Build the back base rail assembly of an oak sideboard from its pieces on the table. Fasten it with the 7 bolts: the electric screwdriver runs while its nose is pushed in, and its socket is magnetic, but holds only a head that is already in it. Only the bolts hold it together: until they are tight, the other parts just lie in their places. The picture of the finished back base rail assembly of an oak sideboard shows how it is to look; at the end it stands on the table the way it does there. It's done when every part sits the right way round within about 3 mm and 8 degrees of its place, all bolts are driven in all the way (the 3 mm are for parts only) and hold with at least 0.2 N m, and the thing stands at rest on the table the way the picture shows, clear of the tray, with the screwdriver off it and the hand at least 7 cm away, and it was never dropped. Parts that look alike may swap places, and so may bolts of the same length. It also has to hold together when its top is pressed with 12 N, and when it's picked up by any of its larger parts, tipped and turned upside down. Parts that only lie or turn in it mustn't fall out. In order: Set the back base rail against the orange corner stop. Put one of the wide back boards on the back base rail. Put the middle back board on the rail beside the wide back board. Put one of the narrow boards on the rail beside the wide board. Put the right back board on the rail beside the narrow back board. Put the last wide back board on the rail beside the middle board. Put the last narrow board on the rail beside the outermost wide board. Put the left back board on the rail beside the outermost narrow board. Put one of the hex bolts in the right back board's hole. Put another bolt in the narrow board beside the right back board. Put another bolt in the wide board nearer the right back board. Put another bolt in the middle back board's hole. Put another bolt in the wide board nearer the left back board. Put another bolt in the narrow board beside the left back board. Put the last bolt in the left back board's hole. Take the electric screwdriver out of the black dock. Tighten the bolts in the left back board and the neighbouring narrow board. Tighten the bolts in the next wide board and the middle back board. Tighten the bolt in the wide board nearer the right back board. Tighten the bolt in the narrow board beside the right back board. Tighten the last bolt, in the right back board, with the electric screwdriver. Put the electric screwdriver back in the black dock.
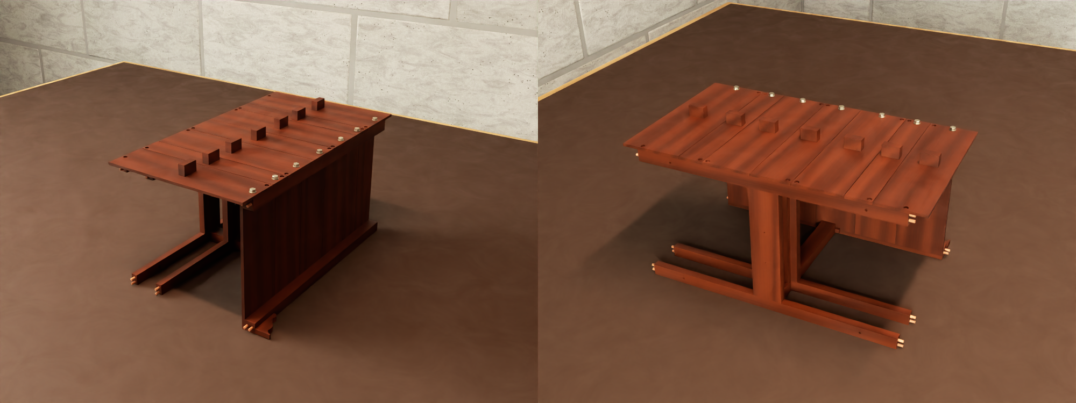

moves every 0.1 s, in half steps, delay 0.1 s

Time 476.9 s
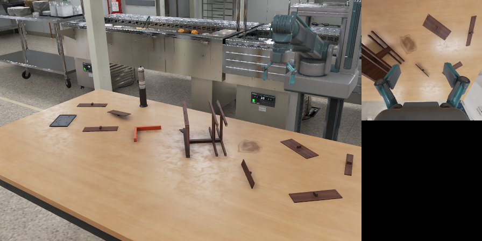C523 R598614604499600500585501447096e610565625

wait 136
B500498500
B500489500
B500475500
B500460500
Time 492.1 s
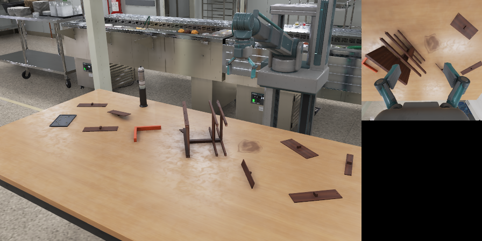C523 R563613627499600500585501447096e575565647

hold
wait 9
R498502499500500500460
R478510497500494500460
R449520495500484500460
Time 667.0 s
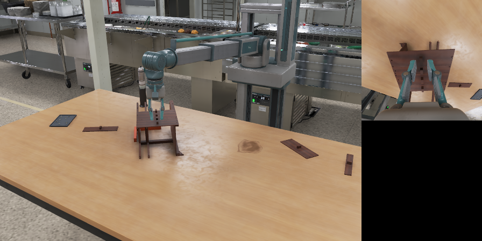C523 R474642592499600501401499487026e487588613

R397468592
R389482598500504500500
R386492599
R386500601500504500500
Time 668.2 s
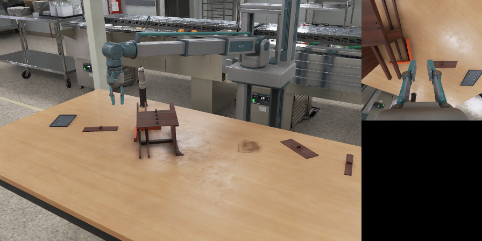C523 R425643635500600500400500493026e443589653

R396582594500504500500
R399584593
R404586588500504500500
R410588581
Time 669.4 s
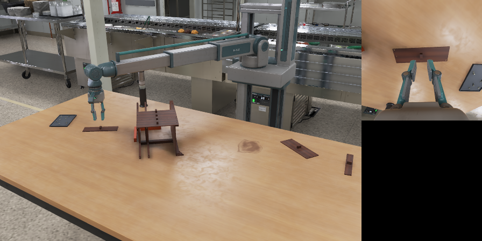C523 R395673663500600499400500497026e415617678

hold
hold
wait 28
R500510500
R502522501
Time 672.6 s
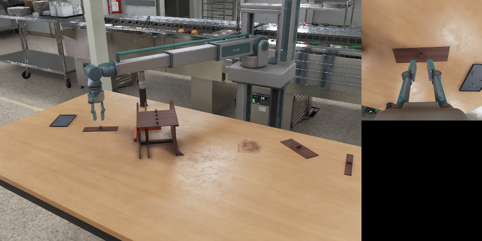C523 R395673663500600499400500497026e415617678

R502538501
R501548502
R501550502
R499546502
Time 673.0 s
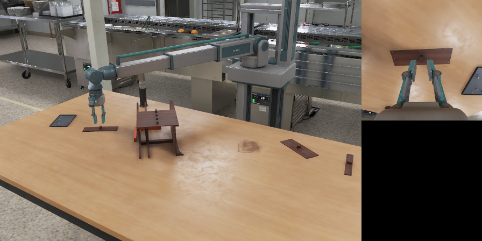C523 R395679663500600499400500497026e416621678

R500536500
R500528500
R501518498
hold
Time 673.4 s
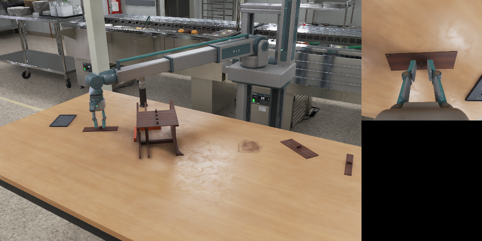C523 R395684663500600499400500497026e416626678

hold
R500502500
hold
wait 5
R500500500502500499474
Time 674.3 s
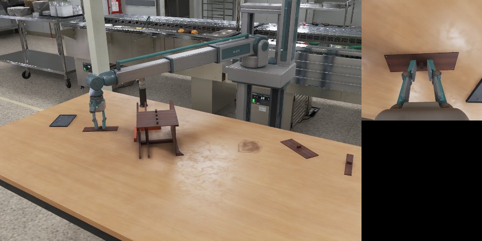C523 R395685663500600499400500497026e416627678

hold
hold
R500500500500500500500
hold
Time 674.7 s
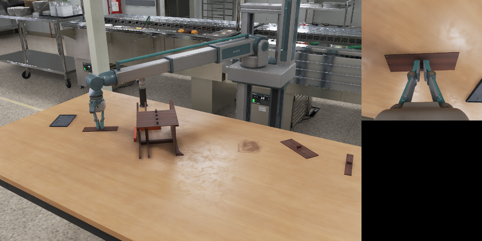C523 R395685663501600500400501497007e415627677

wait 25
R500498500
R500482500
R502460501
R512426495500498500500
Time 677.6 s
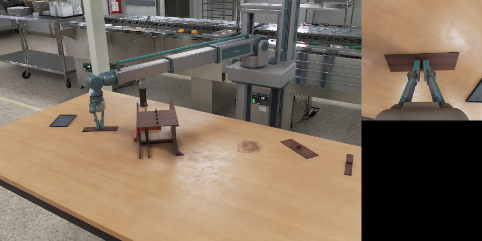C523 R395685663501600500400501497007e415627677

R522398490
R536374484500496500500
R547362483
R556358481500496500500
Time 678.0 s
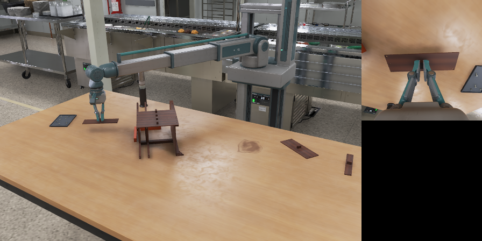C523 R398672662500600500400500496007e418615676

R563358479
R573364474501496498500
R583374467501496498500
R598390461501496498500
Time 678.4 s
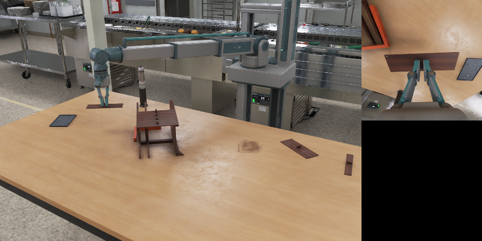C523 R407650659500600500400500494007e426596674

R607404457500496500500
R621428451500496500500
R629450445500496500500
R636472443501496498500
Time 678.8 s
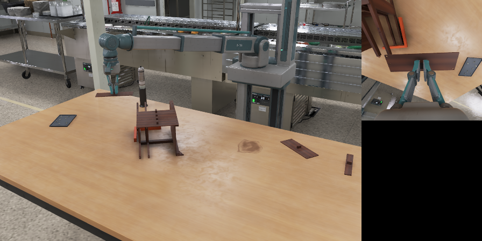C523 R422635653500600500400500492007e441582669

R641486442501496498500
R642500445501496498500
R644512446
R643524449500496500500
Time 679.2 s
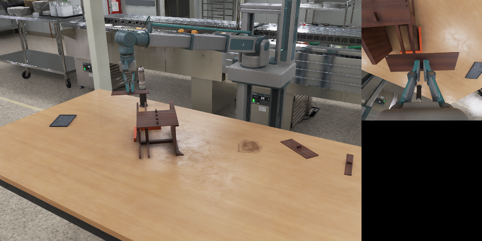C523 R443631644501600500401501490007e460579661

R638534450
R611546458500496500500
R576554471
R541554483
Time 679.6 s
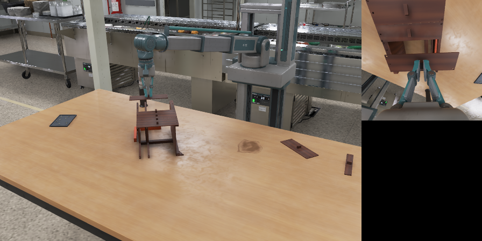C523 R464635636501600500401501488007e479583655

R520546489
R508532494
hold
hold
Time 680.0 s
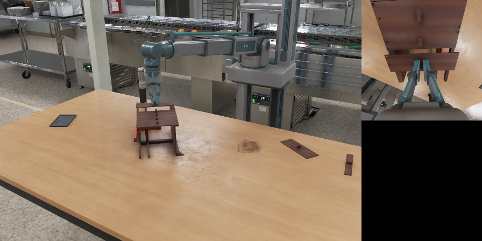C523 R469643634501600501401501487007e484590653

hold
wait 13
R500502500
R501506498
R501510496
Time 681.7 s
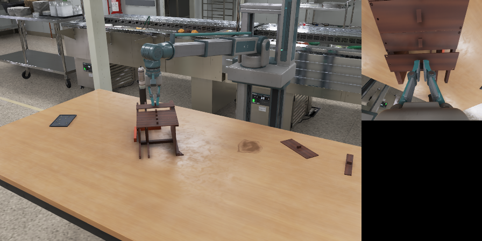C523 R469644634501600500401501487007e484590653

R501512496
R503512497
R502512499
R502512499
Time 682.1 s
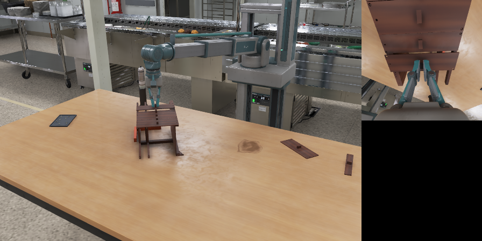C523 R470645633501600500401501487007e484592653

R502512501
hold
R500506500
hold
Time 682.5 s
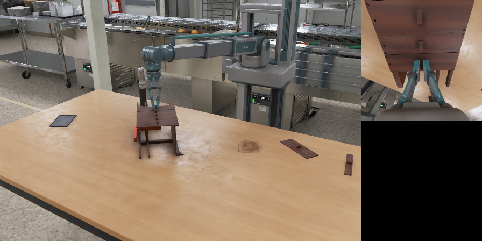C523 R470647633501600500401501487007e485593653

hold
hold
hold
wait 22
R502502501500500500519
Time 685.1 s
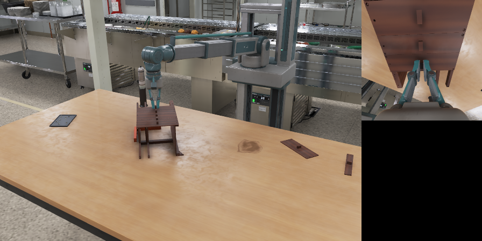C523 R470647633501600500401501487007e485593653

hold
hold
hold
hold
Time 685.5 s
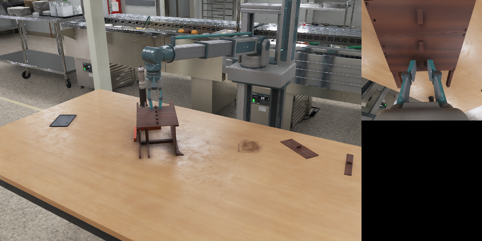C523 R470647633501600500401501487027e485594653

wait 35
R500496500
R502480499
R507458498
R535444490500494500500
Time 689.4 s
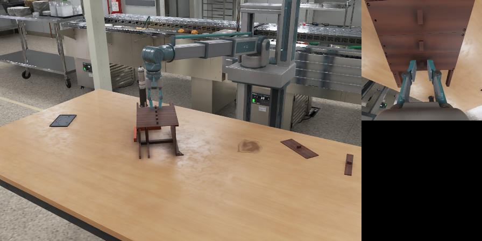C523 R470646633501600500401501487026e485593653

R570440477500490500500
R607454465500484500500
R631470454500482500500
R642482453500480500500
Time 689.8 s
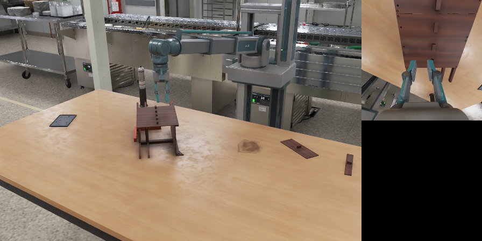C523 R480638630501600500402501482026e492586650

R646488452501478498500
R647492455501478498500
R646498454501478498500
R646506454500478500500
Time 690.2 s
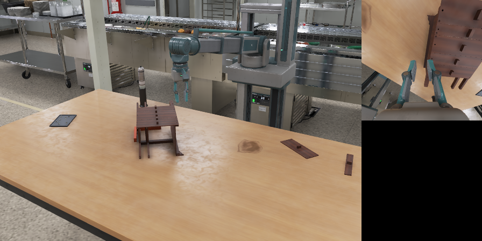C523 R502636623501600501404501471026e511584644

R647512457500478500500
R647518455498478499500
R646520452498478499500
R646524452499478498500
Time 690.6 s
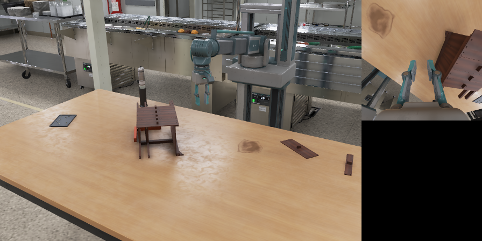C523 R522637617500600501408501461026e532585639

R646526454501478498500
R647528457501478498500
R647530457500478500500
R647530457500480500500
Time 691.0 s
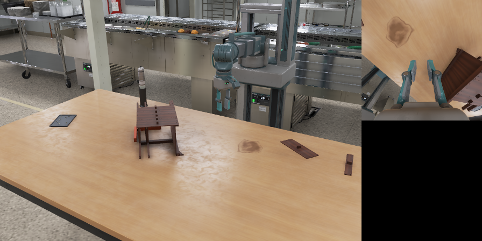C523 R547642609501600501414501450026e551588633

R647530457500480500500
R647530457500480500500
R649528455498478499500
R649528455498478499500
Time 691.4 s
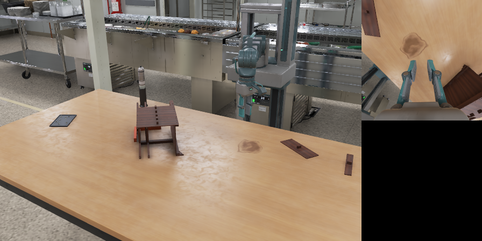C523 R569646602500600501420501441026e571592627

R648528453501478498500
R646530452501478498500
R647532451501478498500
R647532451500478500500
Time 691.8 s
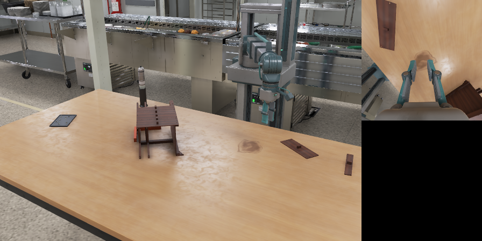C523 R591651595501600501427501432026e591596620

R649530451498478499500
R646530452498478499500
R646530452500478500500
R644530452500478500500
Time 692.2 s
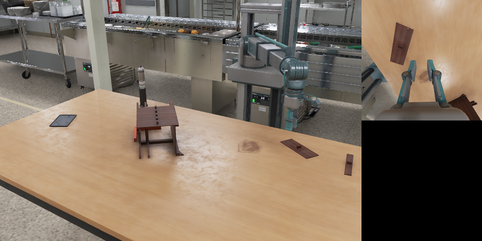C523 R614655588500600501436501424026e611600613

R645530450500478500500
R644530452501480498500
R644530454501480498500
R644530454501480498500
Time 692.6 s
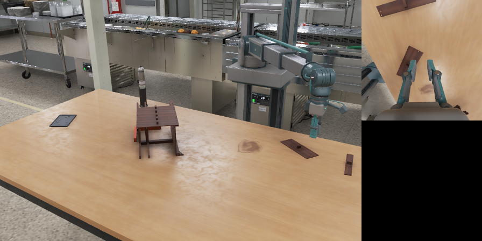C523 R636660580500600501445501417026e630604605

R641532455498478499500
R636538458498478499500
R627546461498480499500
R595552470
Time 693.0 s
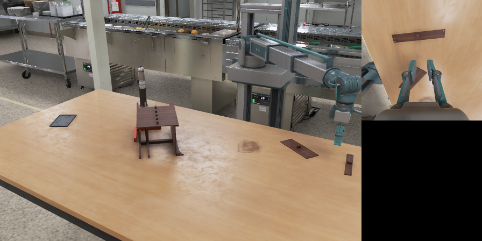C523 R657665573500600501454501411026e650609598

R556554480500492500500
R526542491
hold
hold
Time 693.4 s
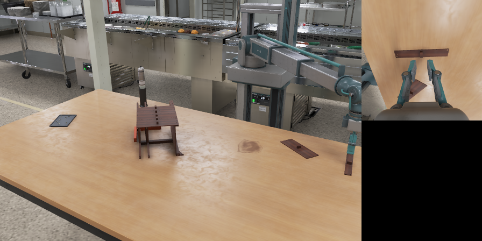C523 R666673570500600501459501409026e661616594

hold
hold
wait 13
R500504500
R500514500
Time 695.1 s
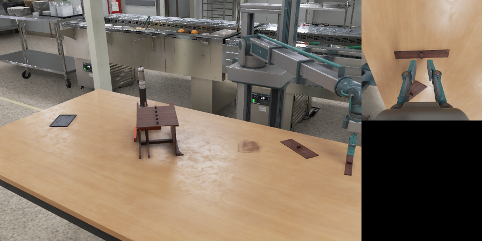C523 R667673570500600501459501409026e661617594

R502528501
R502540501
R502548499
R501548498
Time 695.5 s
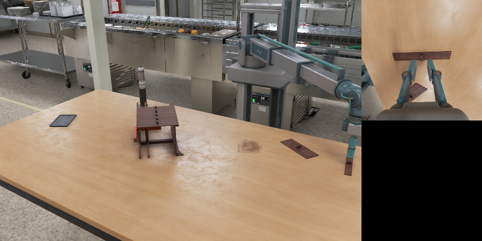C523 R667677570500600501459501409026e661619594

R501544498
R500534500
R502526501
hold
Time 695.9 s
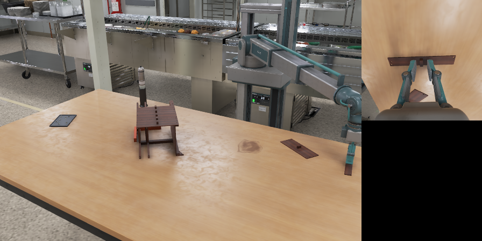C523 R667684570500600501459501409026e661625594

hold
R500504500
hold
hold
hold
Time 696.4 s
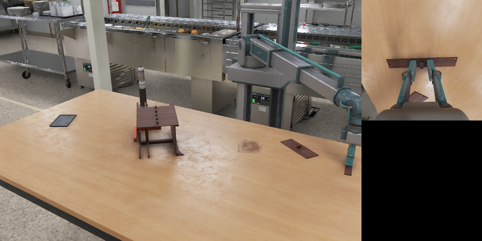C523 R667685570500600501459501409026e661627594

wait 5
R500500500501500498474
hold
hold
R500500500500500500500
hold
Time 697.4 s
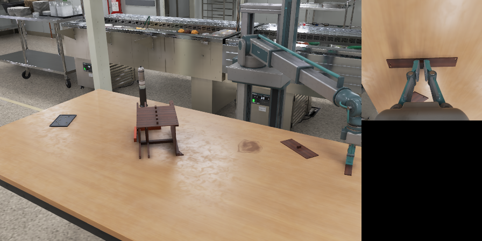C523 R667685570501600501459501409007e661627594

hold
hold
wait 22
R500492500
R500474500
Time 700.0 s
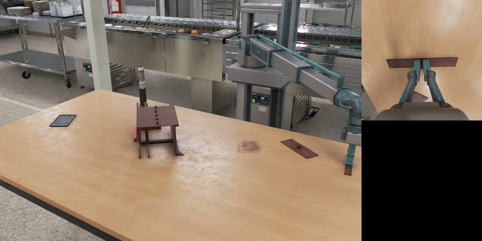C523 R667685570501600501459501409007e661627594

R489456503500502500500
R461440511500506500500
R428436522500510500500
R399440536500514500500
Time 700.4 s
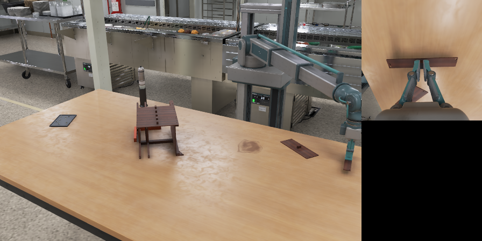C523 R664679571501600501457501410007e660623594

R379450547500518500500
R370458550500520500500
R366460549500520500500
R362458548500520500500
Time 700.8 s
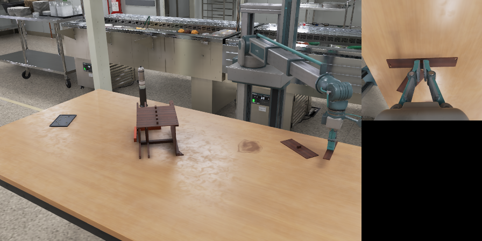C523 R649672576501600500451501413007e645615601

R362460548502520501500
R360460549502520501500
R362460550502520501500
R363460550500520500500
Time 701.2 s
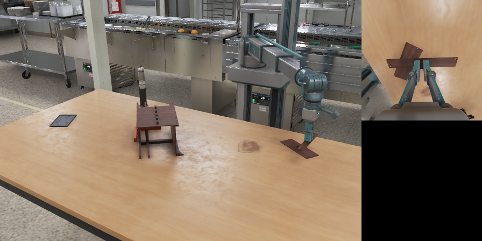C523 R626665585501600501441501420007e625610608

R363462550500520500500
R363464550499520502500
R363462550499520502500
R363460552500520500500
